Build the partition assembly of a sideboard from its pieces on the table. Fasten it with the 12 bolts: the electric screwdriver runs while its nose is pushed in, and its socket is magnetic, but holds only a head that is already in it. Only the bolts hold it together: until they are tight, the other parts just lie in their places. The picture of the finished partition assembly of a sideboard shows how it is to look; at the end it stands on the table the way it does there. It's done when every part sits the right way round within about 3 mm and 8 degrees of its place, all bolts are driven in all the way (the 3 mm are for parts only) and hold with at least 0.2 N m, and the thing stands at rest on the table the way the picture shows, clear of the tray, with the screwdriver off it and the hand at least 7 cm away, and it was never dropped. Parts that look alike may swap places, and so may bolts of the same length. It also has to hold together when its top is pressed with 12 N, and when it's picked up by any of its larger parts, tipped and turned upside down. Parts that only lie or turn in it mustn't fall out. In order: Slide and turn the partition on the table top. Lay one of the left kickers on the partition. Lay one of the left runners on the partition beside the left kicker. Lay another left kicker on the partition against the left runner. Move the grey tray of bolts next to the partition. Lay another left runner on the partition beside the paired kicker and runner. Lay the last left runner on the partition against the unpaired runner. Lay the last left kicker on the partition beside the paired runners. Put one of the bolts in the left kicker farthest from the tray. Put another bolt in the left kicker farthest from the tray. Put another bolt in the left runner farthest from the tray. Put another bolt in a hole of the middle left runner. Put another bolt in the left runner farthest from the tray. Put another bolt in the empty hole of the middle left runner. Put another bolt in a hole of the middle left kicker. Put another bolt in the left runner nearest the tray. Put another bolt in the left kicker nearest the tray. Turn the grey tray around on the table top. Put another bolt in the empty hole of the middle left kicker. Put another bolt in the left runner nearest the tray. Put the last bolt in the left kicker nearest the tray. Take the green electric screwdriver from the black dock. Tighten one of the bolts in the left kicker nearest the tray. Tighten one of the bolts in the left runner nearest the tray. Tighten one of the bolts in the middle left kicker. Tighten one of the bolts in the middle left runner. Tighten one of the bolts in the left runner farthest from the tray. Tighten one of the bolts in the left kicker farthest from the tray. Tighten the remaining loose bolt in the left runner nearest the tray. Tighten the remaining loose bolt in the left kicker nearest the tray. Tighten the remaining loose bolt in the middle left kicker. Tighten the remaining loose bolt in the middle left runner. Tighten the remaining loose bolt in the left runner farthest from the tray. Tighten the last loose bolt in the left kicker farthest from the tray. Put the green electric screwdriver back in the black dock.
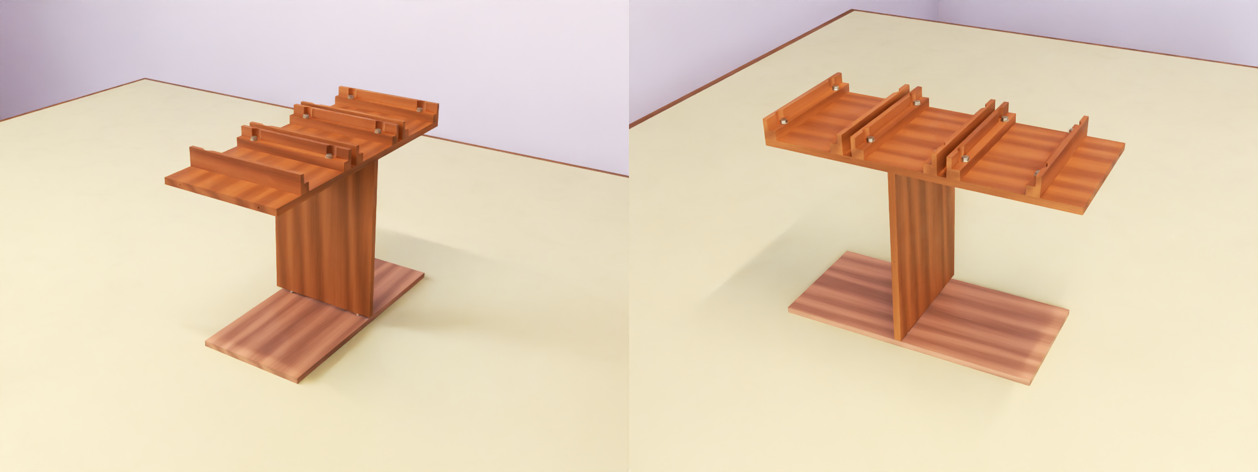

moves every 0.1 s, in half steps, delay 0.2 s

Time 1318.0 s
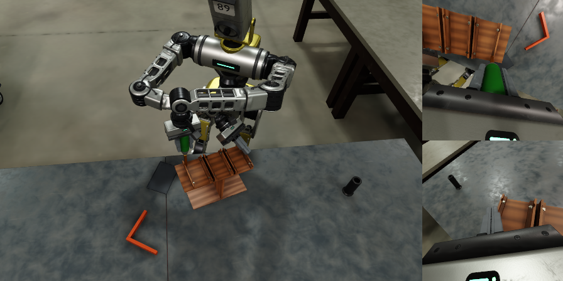C553 R544729412565552444435500424000e439697460 L483706400502600495406500465033e552660417

hold
hold
L499510498
hold
hold
hold
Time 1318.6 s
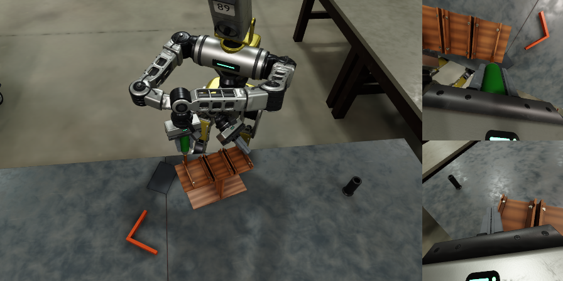C553 R544729412565552444435500424000e439697460 L484706400502600495406500465033e553660417

hold
hold
hold
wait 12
L499504498
L497496499
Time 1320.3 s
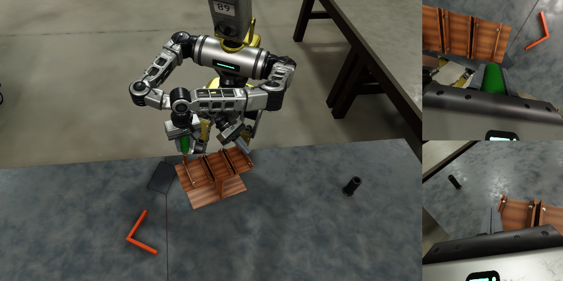C553 R544729412565552444435500424000e439697460 L484706400502600494406500466033e552660417

L497478499
L498460496
L505446487
L513458476
L521472455
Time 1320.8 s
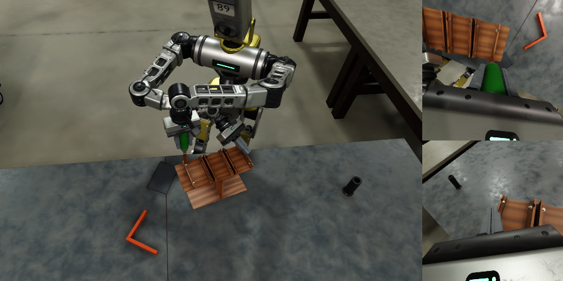C553 R544729412565552444435500424000e439697460 L483700399502600495406500466033e551658418

L528486436
L530496433
R499512498 L527502439
R497506499 L517502457
R497498499 L507498477
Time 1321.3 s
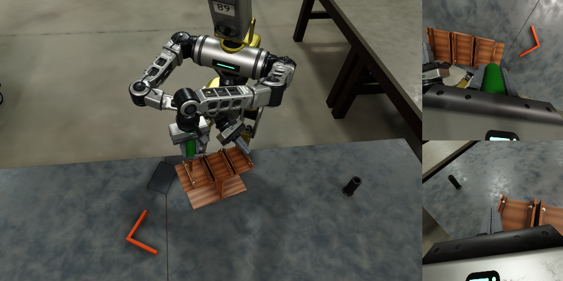C553 R544729412565552444435500424000e439697460 L490695385502600495406500466033e552656419

R495488498 L502496490
R491478495
R473480490e479468507
R452488483500498500500
R435496475 L504498505
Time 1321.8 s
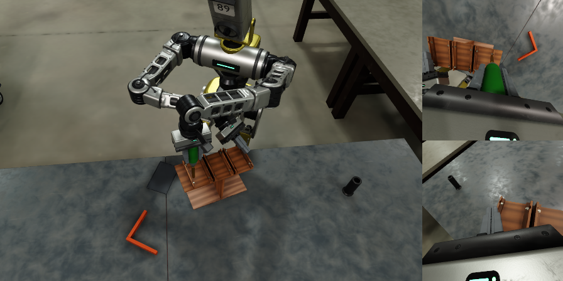C553 R543726411564553445435500424000e438694460 L492695380502600495406500466033e551657419

R424502469500498500500 L512498507
R419502467e455454536 L535500513
R417496468500496500500 L555500523e582486477
R419494469e471436531 L567500530
R418494470e471470531 L568498537
